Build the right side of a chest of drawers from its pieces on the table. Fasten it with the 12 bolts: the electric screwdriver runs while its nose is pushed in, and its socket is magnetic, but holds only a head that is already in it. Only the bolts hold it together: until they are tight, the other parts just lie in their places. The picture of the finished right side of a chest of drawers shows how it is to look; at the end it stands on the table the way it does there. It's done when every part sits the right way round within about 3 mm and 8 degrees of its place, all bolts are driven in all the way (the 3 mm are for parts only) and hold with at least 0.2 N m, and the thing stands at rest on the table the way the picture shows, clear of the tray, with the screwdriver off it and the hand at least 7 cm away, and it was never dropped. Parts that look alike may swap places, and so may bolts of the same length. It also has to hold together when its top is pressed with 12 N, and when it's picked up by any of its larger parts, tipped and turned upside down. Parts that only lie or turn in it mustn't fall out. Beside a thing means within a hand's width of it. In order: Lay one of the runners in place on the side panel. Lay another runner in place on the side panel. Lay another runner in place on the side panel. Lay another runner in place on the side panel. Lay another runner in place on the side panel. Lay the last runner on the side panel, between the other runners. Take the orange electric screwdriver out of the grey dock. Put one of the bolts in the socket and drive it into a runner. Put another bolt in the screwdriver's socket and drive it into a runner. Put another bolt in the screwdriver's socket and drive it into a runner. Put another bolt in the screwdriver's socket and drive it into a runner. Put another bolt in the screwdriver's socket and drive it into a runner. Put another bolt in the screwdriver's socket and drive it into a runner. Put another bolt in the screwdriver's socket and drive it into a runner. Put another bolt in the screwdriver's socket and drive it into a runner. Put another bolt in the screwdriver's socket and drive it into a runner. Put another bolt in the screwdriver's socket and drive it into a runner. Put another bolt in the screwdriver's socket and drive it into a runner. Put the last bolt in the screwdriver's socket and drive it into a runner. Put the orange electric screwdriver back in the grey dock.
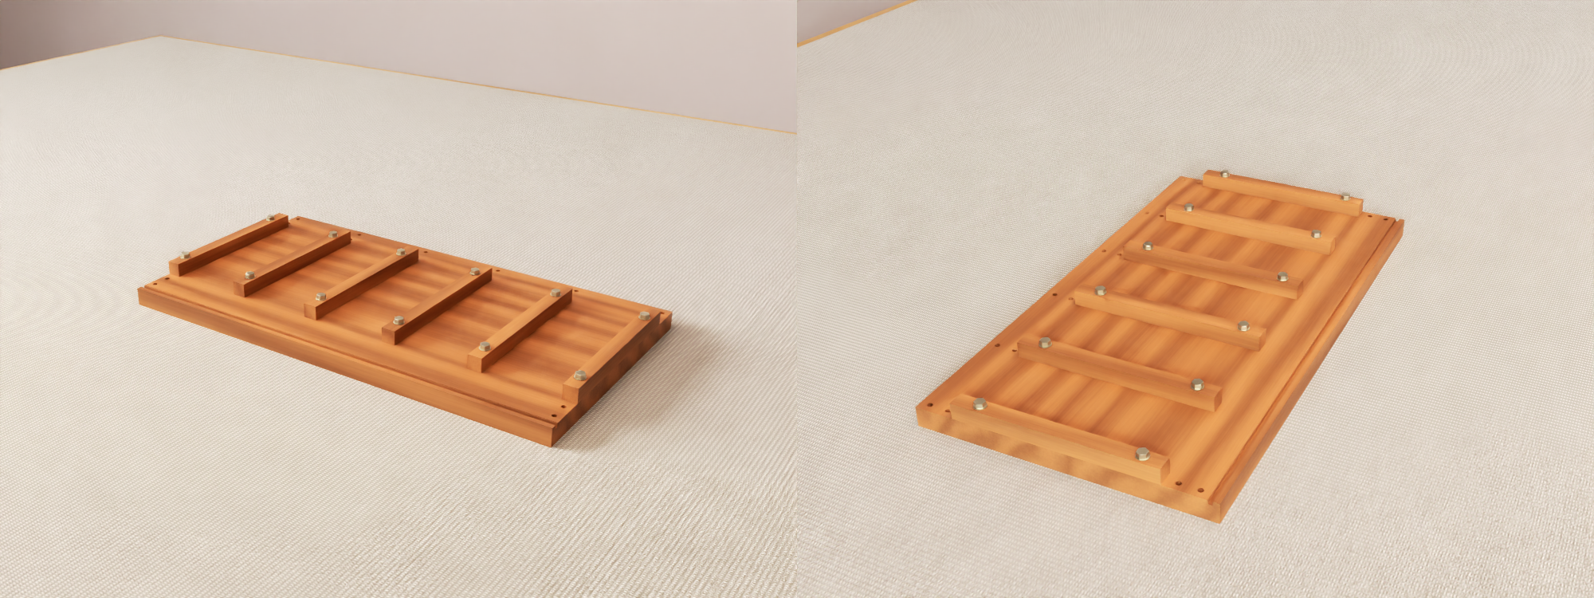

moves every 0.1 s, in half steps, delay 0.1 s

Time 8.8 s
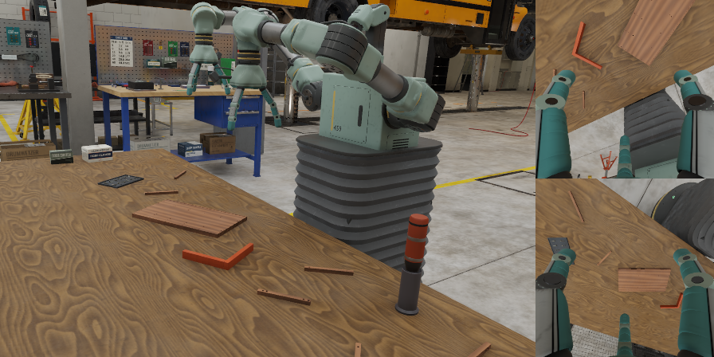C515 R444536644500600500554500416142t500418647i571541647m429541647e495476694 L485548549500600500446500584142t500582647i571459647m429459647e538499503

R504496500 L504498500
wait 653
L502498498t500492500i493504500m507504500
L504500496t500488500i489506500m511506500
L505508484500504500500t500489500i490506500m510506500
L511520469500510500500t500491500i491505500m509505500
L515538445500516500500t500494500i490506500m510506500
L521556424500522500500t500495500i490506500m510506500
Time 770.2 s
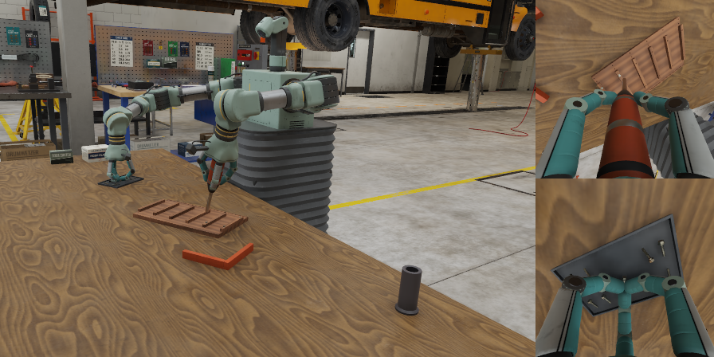C515 R360628671500600500401500483000t500491630i507504630m493504630e386553735 L464589547478592533415465539026t500522645i518490645m482490645e536527566

R504490502 L492494523502500502500t499473485e494494499
R504478502 L484492547502502504500t499473485
R512460503496500498500m502499499 L471490578503506506500t499473485
R522442506490502495500t500502500 L463490605505508506500t499473484
R549444508479504486500e493496556 L455488623507508509500t499473484
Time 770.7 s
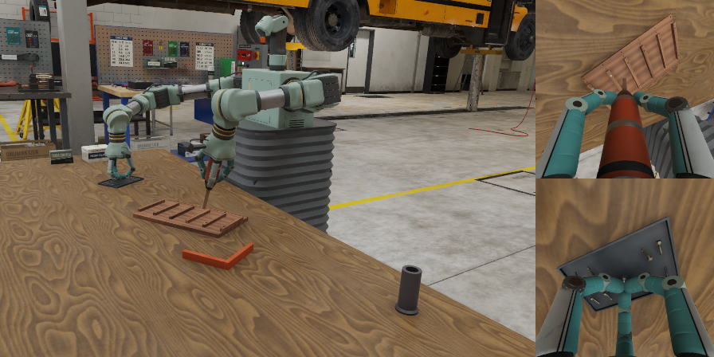C515 R360625671500600500401500483000t500491631i507503631m493504630e386552735 L461589554476591534416463540026t500522645i518490645m482490645e537526566

R582454509468506479500i497499498 L452488632507508509500t499473485
R611474512456508470500t500502499i497499498 L450488636507508511500t499473485e484504501
R631486513451508466500 L450488636507510511500t499473485
R641492514447510461500 L450488636507510511500t499473484
R645496515445510459500 L450488634507510511500t499473484
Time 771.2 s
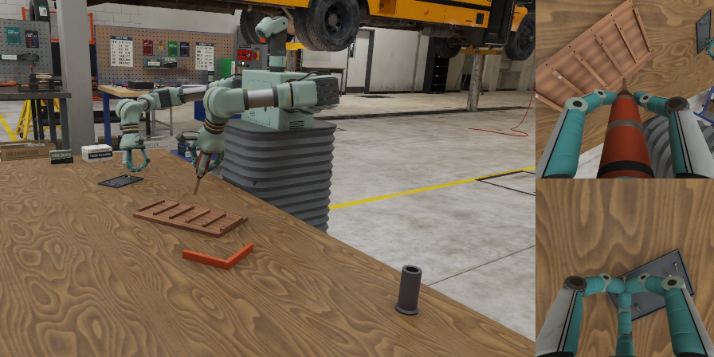C515 R378619672515596476402512486000t500492631i507504631m493504630e386555752 L451588579473588540421456543026t500522645i518490645m482490645e537527566

R637496512449510459500 L452488634507508511500t499473485
R626498511453508462500 L452488634507508513500t499473485e450500502
R598496507463506469500 L452488634509508513500t499473485
R566498506476504480500 L452488634509508513500t499473484
R536498503487502489500 L452488634507508513500t499473485
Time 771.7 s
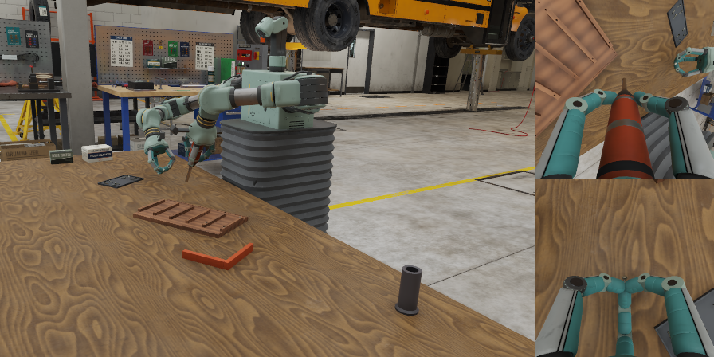C515 R403618673534578448406531485000t500492631i507504631m493504630e393569773 L441586605469584545427449545026t500522645i518490645m482490645e529527566

L452488634507508511500t499473485e421498511
L450488632507508513500t499473485
L450488632507508513500t499473485
R502498500498500500500 L453490630507508513500t499473485
L453492626507508513500t499473485e405498530
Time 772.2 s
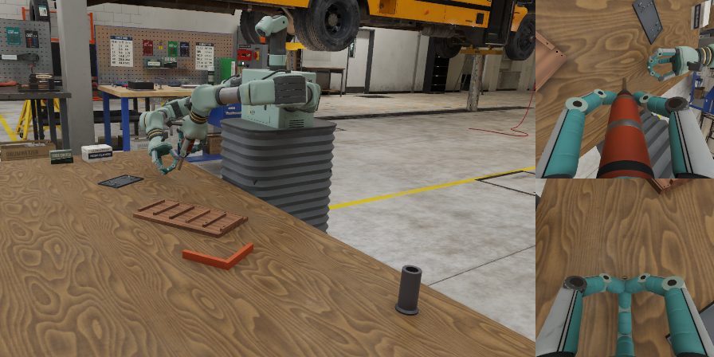C515 R406618673537575445407534484000t500492631i507504631m493504630e395571775 L431585631466579551434441547026t500521645i518490645m482490645e514527568

L458502615t499473485
L461514597503506508500t499473485
L469526576t499473485
L475534554t499473485
L481532536502500502500t499473485
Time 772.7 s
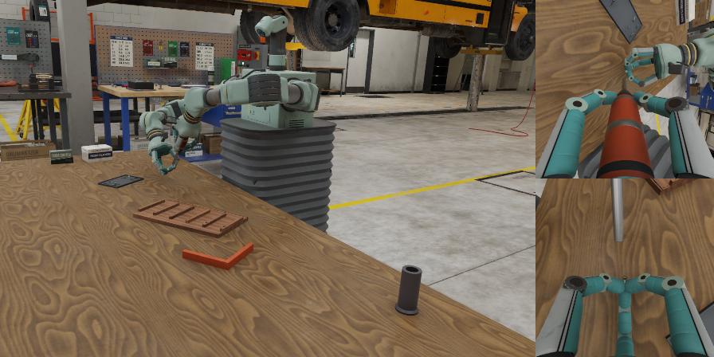C515 R406618673537574444407534484000t500492631i507504631m493504630e395571776 L422587651464576554439437548026t500521645i518490645m482489645e497527574

L488524525t499473485
L493516515t499473485
Lt499473485
Lt499473485
Lt499473485
